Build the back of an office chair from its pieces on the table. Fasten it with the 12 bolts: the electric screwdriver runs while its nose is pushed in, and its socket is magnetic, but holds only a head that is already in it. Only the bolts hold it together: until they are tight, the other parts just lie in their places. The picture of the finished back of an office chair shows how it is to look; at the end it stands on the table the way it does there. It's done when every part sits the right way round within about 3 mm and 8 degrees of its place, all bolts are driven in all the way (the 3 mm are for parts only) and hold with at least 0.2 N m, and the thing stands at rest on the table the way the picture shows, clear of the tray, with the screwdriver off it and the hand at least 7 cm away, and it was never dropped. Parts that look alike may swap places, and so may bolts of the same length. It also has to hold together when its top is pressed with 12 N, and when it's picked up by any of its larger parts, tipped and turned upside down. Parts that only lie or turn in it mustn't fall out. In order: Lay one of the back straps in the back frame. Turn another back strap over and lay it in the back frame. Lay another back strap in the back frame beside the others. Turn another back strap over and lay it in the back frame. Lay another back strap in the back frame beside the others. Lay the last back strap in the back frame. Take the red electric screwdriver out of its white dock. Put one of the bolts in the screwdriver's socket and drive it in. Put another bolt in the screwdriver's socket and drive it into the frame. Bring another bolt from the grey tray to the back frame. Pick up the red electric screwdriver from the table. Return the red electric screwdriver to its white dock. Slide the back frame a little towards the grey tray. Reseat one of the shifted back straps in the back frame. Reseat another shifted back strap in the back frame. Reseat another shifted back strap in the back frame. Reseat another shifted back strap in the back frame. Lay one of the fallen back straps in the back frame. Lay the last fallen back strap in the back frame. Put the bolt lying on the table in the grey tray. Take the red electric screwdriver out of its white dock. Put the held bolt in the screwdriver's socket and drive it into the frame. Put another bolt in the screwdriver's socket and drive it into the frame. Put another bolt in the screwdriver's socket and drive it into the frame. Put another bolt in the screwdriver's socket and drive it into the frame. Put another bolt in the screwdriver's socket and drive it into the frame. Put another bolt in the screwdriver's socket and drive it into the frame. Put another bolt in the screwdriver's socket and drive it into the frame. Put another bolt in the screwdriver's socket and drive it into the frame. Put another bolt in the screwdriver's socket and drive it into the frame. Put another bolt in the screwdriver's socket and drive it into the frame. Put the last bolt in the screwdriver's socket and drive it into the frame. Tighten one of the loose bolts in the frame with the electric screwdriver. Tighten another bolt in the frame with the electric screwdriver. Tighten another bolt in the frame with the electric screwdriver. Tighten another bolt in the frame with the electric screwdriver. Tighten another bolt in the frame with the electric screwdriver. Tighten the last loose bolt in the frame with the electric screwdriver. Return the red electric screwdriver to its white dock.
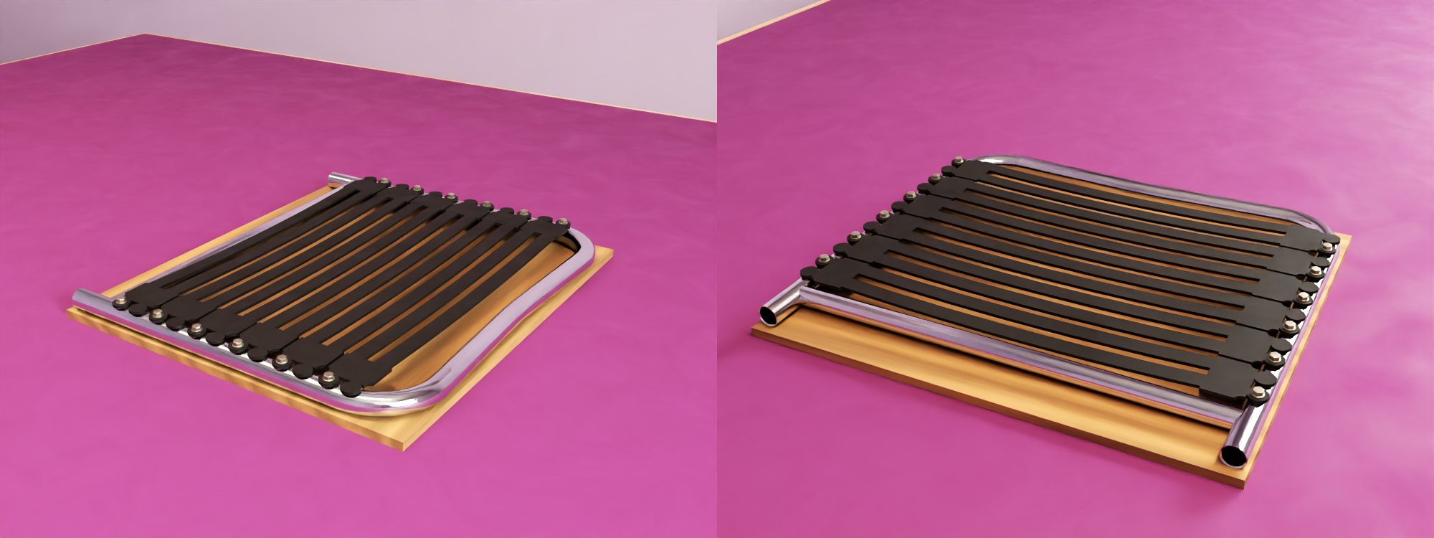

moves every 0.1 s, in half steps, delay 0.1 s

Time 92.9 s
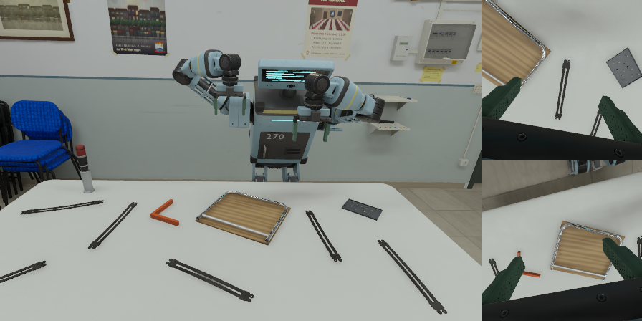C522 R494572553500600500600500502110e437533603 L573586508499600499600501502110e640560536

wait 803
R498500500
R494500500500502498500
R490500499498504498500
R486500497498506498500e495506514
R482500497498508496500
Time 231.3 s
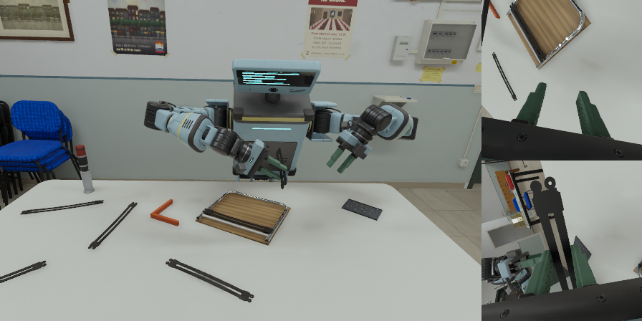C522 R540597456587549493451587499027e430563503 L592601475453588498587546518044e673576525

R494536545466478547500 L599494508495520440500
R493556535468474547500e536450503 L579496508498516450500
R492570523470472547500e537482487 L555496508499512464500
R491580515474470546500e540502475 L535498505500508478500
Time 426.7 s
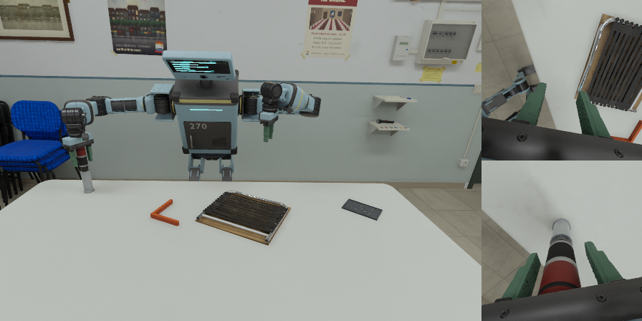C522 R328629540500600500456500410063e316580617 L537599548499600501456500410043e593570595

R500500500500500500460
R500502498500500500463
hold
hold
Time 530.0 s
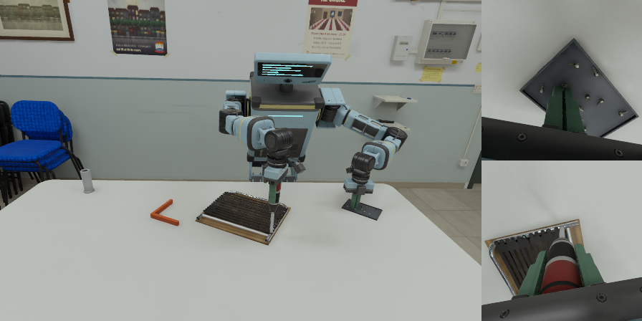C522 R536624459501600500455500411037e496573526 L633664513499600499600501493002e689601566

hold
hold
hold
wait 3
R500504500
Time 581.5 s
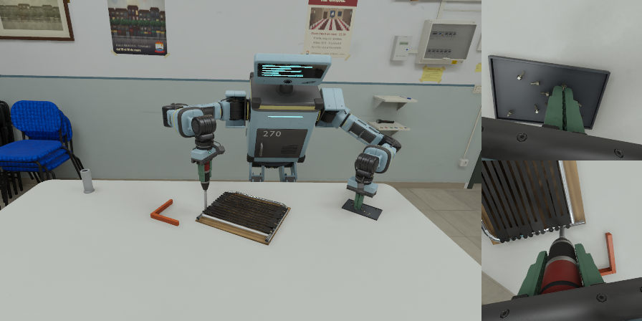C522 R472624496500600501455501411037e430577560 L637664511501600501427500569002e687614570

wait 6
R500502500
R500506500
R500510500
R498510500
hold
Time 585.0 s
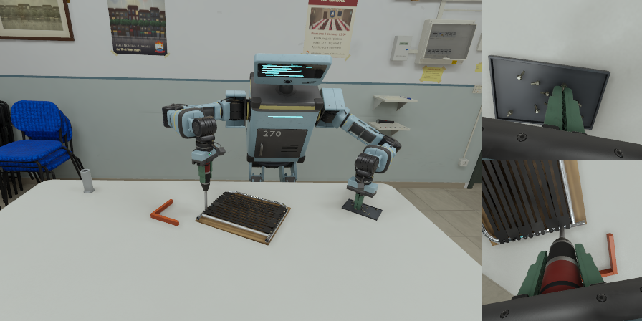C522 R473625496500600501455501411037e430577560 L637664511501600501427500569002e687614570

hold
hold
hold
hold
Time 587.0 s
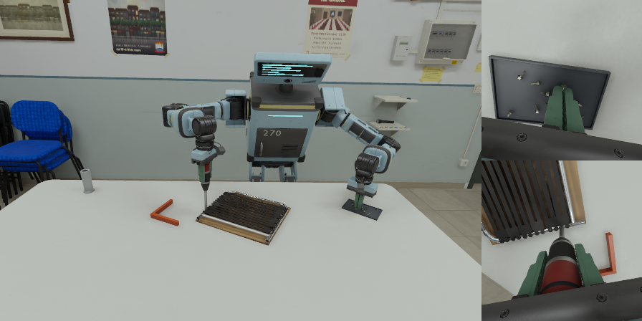C522 R472624496500600501455500411037e430577560 L637664511501600501427500569002e686614570

hold
hold
R500506500
R498510502
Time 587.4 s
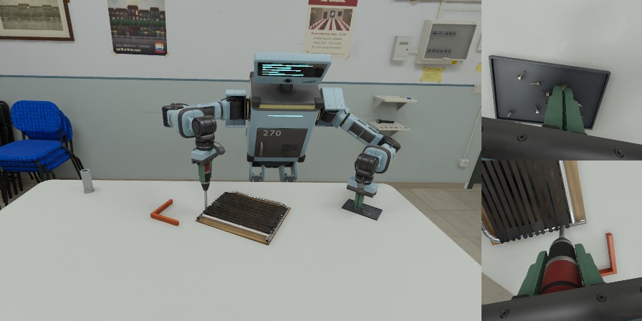C522 R472625496500600501455500411037e430577560 L637664511501600501427500569002e686614570

R498508502
R498506500
R498506498
hold
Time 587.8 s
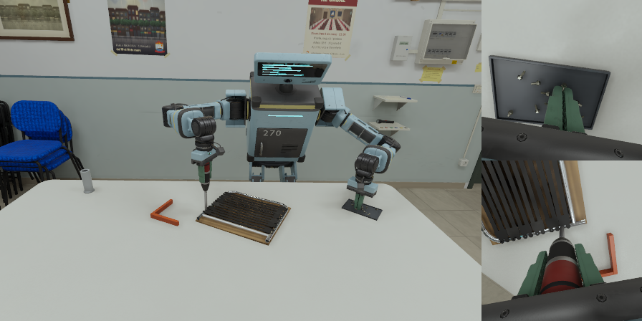C522 R472625496501600501455501411037e430577560 L637664511501600501427500569002e686614570

hold
R498506502
hold
hold
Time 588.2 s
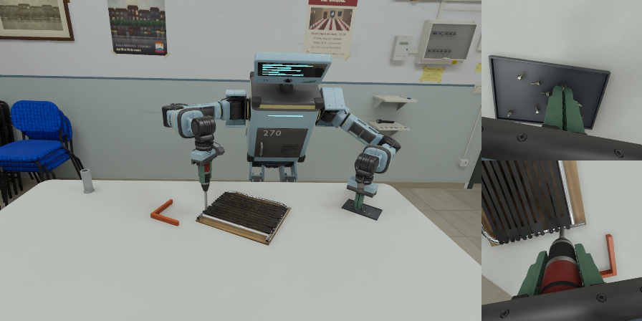C522 R472625495501600499455500411037e429577561 L637664511501600501427500569002e686614570

hold
hold
hold
hold
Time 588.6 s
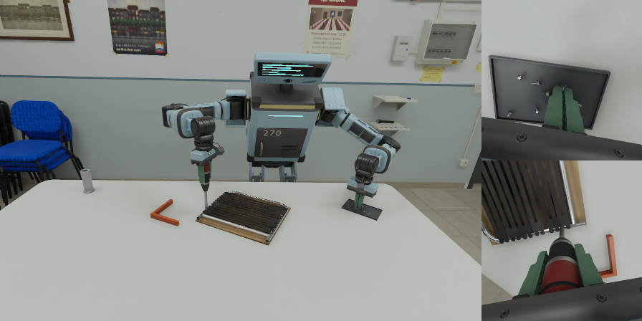C522 R472625496501600500456500410037e429577561 L637664511501600501427500569002e686614570

R498506502502500502500 L500500500500500500490
R500500504502498504500 L498496500
R502492504504496504500 L490490497498500504500
R502482498506496498500 L473482490495502508500
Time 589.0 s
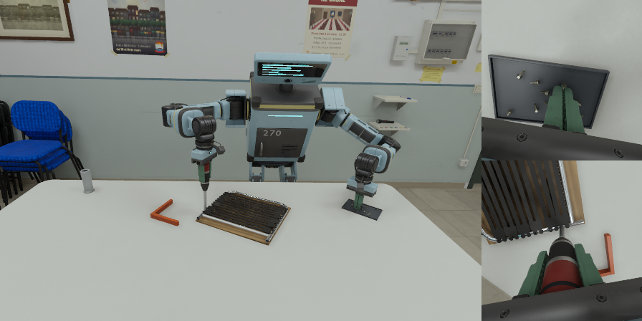C522 R472625496499600499457498410037e429577561 L636664512500600501427500569002e686614570

R504472498 L451478484491506515500
R516474497503502492500 L426480480486510521500
R535478491505510490500 L408484475480512528500
R559482483505518486500e524490470 L395486472478512532500
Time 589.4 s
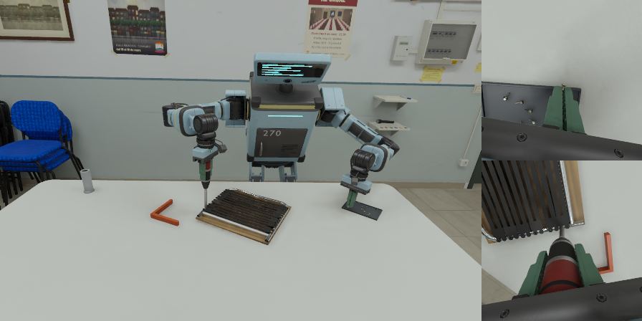C522 R474622495498600501457500410037e431576559 L623660507487599493431497573002e684615568

R580484478509524481500 L391486471476512532500
R598486474508530479500 L391488471476512532500
R610486473510534477500 L391488469474512532500
R612484475512534477500 L391488467472510532500
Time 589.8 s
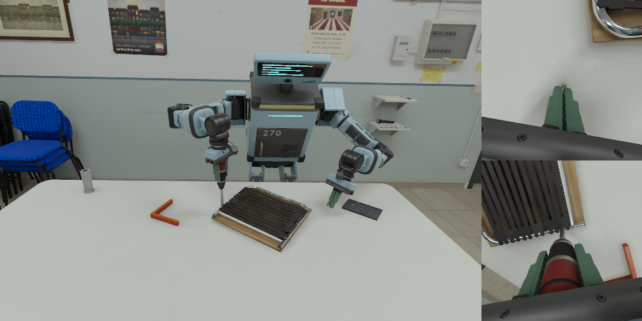C522 R491620491506599508440511421037e439575550 L599657500463590478440495580002e676622564

R610484475510534475500 L395488470474510530500
R606482475512536477500e553500462 L408488475476510526500
R600478476514534479500 L426490480480506520500
R600472476517534481500 L451492484487504515500
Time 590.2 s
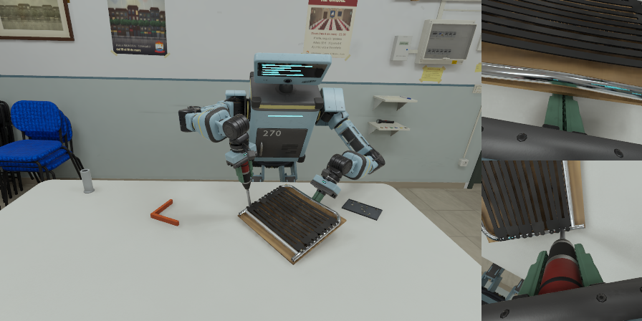C522 R514618486521596516424526441037e453575538 L578654494444576466447498585002e667629562

R602474476519534482500 L471494488493502509500
R613478477518532478500 L484500497496500502500
R627478484519534464500
R624490490521532462500 L484502501499496492500
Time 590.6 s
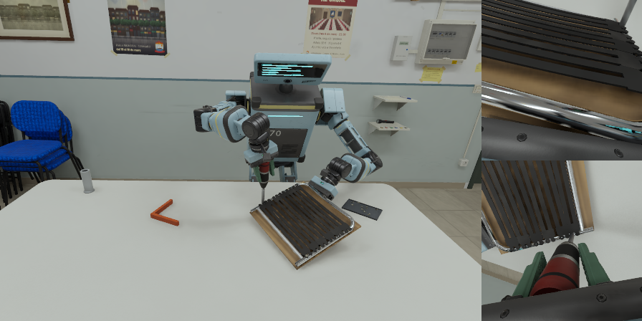C522 R533613480525595521412531464053e470572530 L574653492437568464449498586002e665632563

R606502496520524468500
R592516501518518469500
R575526510516514471500
R529530508511510483500
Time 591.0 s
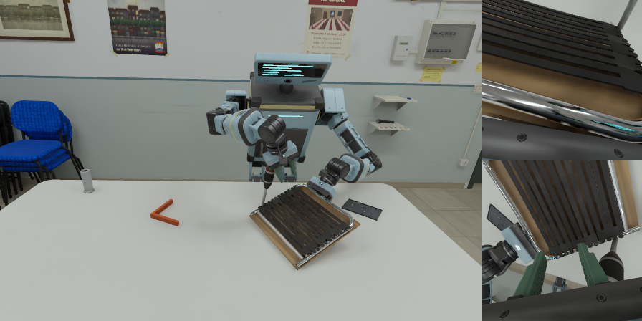C522 R552613479538589525412543479037e484574527 L573654492438569463448499585002e664632563

R478486498494496506500 L504502502500502504500
R471476494493492511500
hold
hold
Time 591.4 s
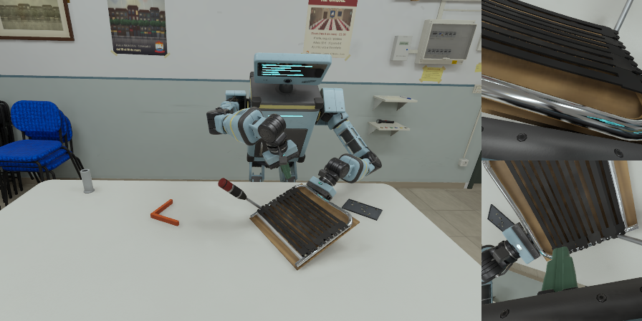C522 R550612479536590524412541477000e484573527 L573654492437568463449499586002e664632563

hold
hold
hold
hold
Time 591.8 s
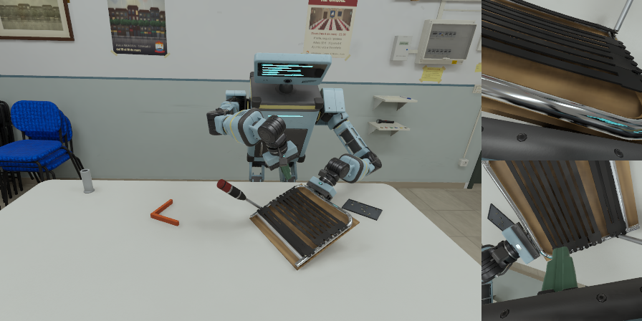C522 R550613479536590525412541478000e484574527 L573654492437568463449499586002e664633563

hold
hold
hold
hold
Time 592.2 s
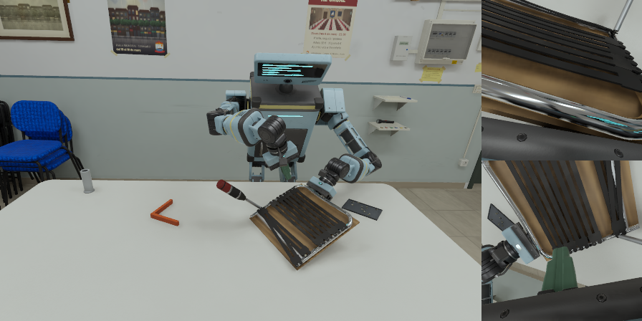C522 R550613479536590525412541478000e484574527 L573654492437568463449499586002e664632563

hold
hold
hold
hold
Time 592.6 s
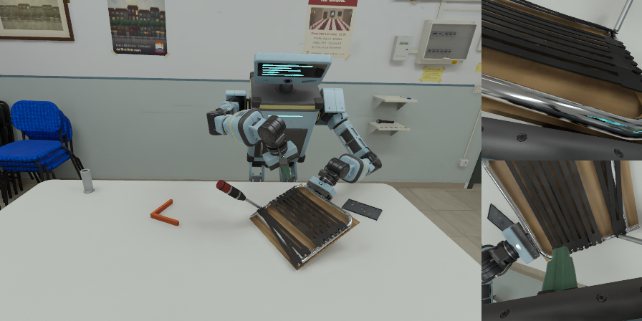C522 R550613479536590525412541478000e484574527 L573654492437568463449499586002e664632563

hold
hold
hold
hold
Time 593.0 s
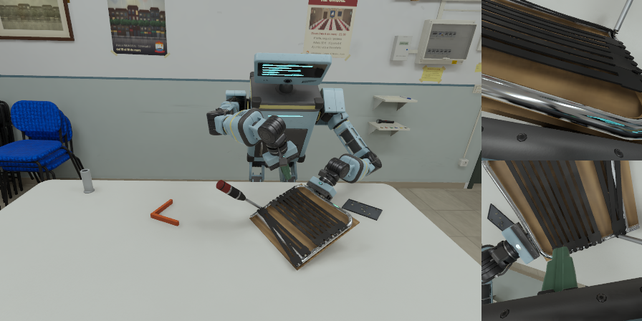C522 R550613479536590525412541478000e484574527 L573654492437568463449499586002e664632563

hold
hold
hold
hold
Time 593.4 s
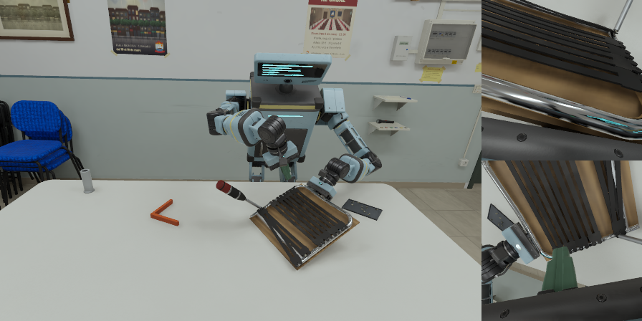C522 R550613479536590525412541478000e484574527 L573654492437568463449499586002e664632563

hold
hold
hold
hold
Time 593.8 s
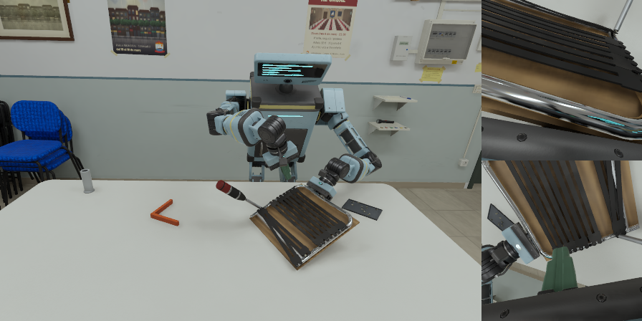C522 R550613479536590525412541478000e484574527 L573654492437568463449499586002e664632563

hold
hold
hold
hold
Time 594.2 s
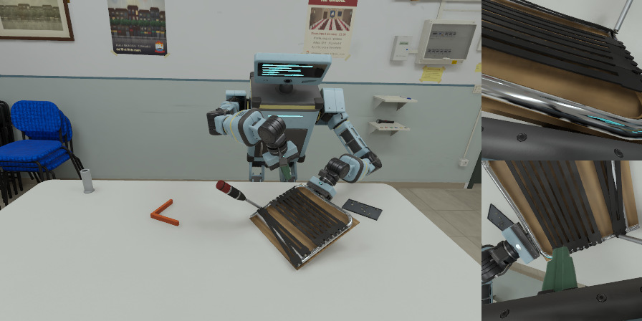C522 R550613479536590525412541478000e484574527 L573654492437568463449499586002e664632563

hold
hold
hold
hold
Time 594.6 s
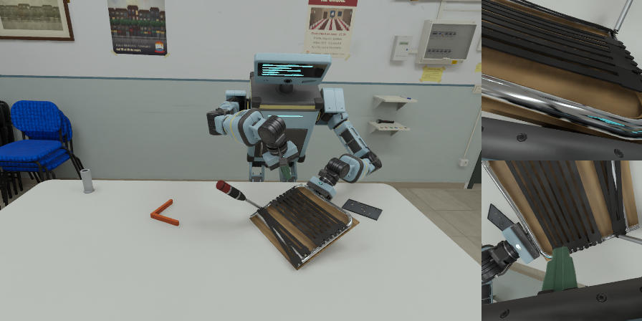C522 R550613479536590525412541478000e484574527 L573654492437568463449499586002e664632563

hold
hold
hold
hold
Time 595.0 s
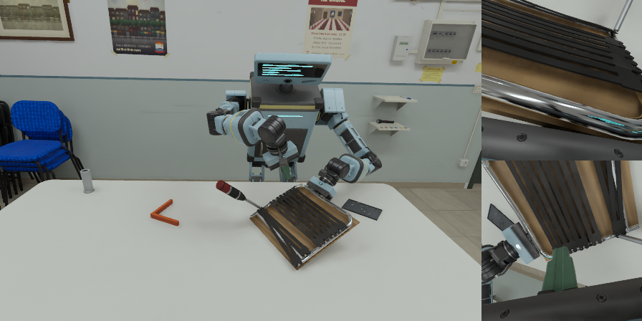C522 R550613479536590525412541478000e484574527 L573654492437568463449499586002e664632563

hold
hold
hold
hold
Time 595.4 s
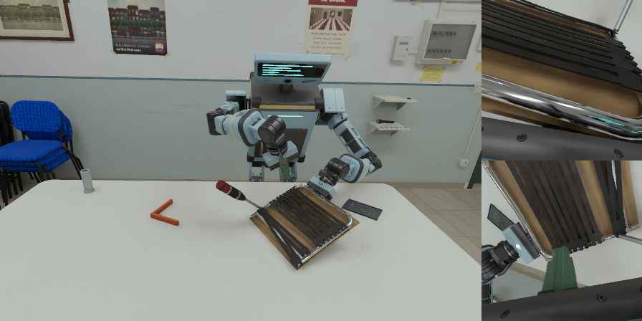C522 R550613479536590525412541478000e484574527 L573654492437568463449499586002e664632563

hold
hold
hold
hold
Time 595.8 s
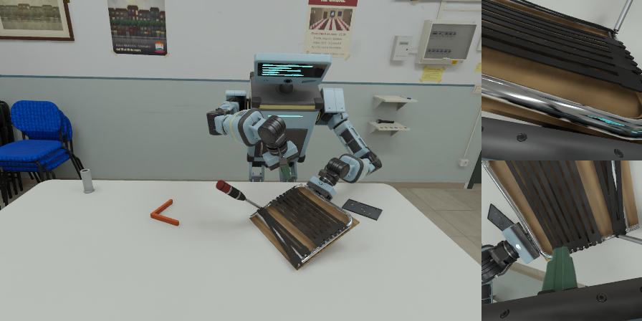C522 R550613479536590525412541478000e484574527 L573654492437568463449499586002e664632563

hold
hold
hold
hold
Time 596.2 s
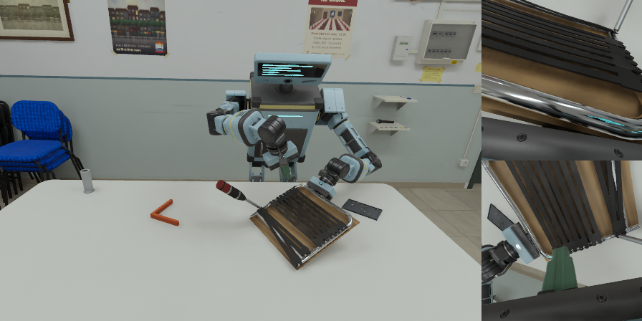C522 R550613479536590525412541478000e484574527 L573654492437568463449499586002e664632563

hold
hold
hold
hold
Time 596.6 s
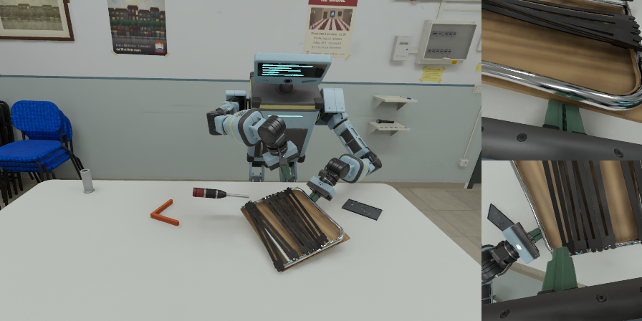C522 R550613479536590525412541478000e484574527 L573654493437568464449498586002e664632563

hold
hold
hold
hold
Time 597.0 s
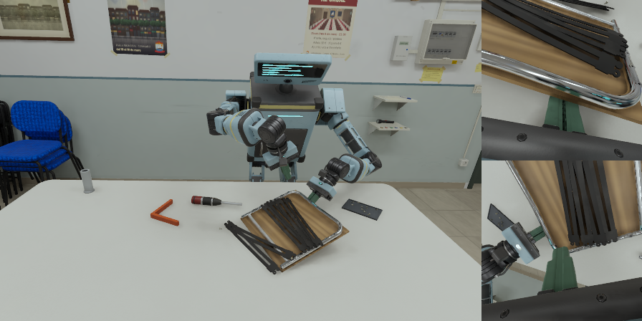C522 R550613479536590525412541478000e484574527 L573654492437568463449499586002e664632563

hold
hold
hold
hold
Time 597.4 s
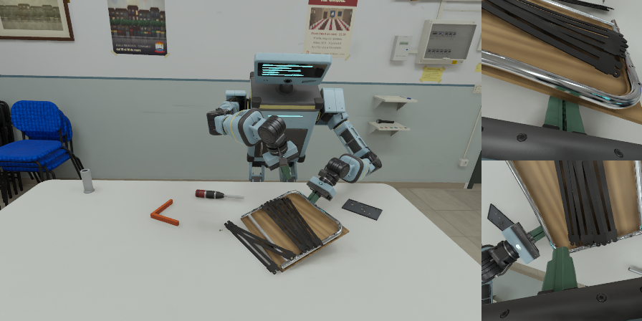C522 R550613479536590525412541478000e484574527 L573654492437568463449499586002e664632563

hold
hold
hold
hold
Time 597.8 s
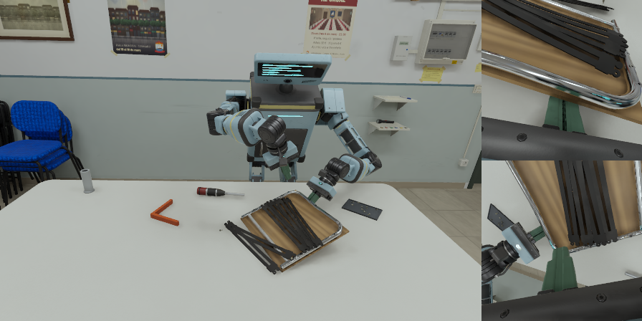C522 R550613479536590525412541478000e484574527 L573654492437568463449499586002e664632563

hold
hold
hold
hold
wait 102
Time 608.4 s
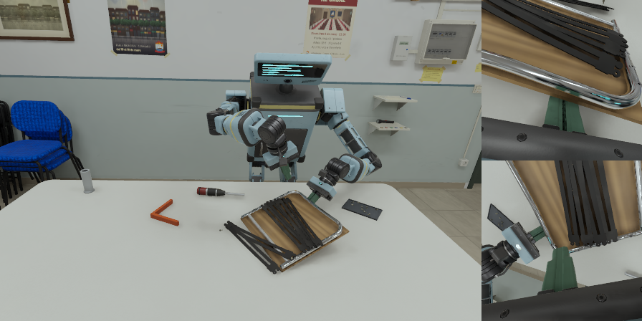C522 R550613479536590525412541478000e484574527 L573654492437568463449499586002e664632563

hold
R496500502500502500540
R487504509500508502540
R475510518504516502540
R462516529506526504540
R449520538508534505540
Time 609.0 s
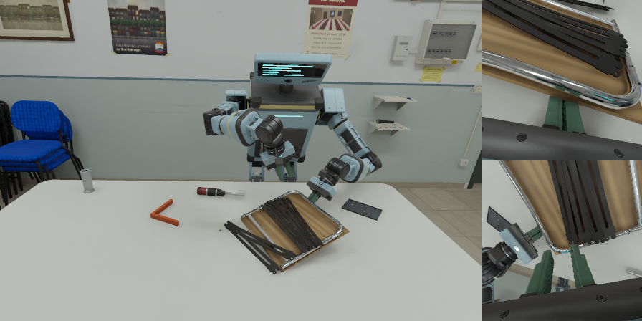C522 R547614481537590523410541484032e479575528 L573654492437568463449499586002e664632563

R438524549510542505540
R430528554512548505529
R424528556512548505500
R424528554514548505500
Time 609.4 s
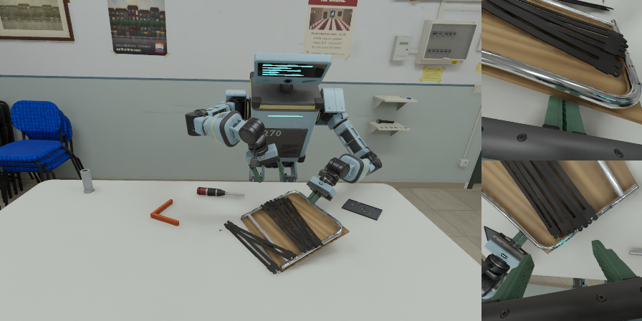C522 R534619491539590518408537516090e458578535 L573654492437568463449499586002e664632563

R426530554514548503500
R428532552514548503500
R432530550514548503500
R432528550514548501500
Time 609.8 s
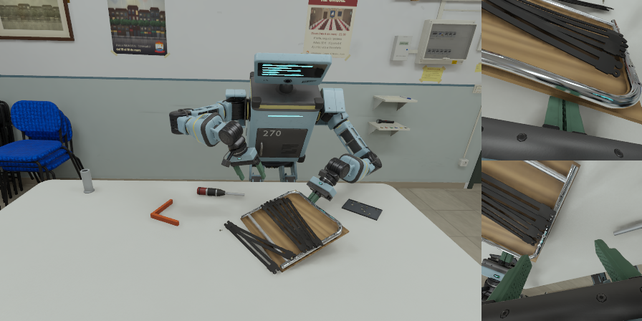C522 R517626503542590512420530552090e439581550 L573654492437568463449499586002e664632563

R426526552516548501500e437498585
R424526554516548499500
R426528554516548499500
R428530554516548499500
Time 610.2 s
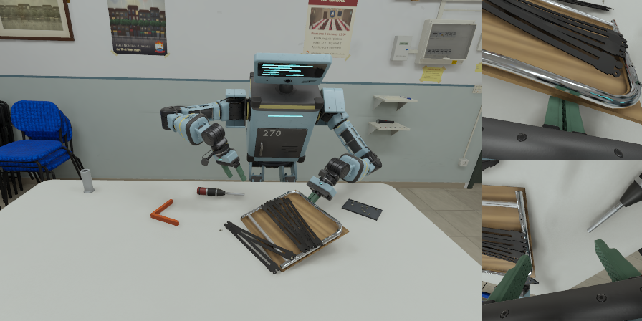C522 R501632515545589505445523581090e425581568 L573654492437568463449499586002e664632563

R428526552516548497500
R428526550516546497500
R428528552518546497500
R434526551516544495500
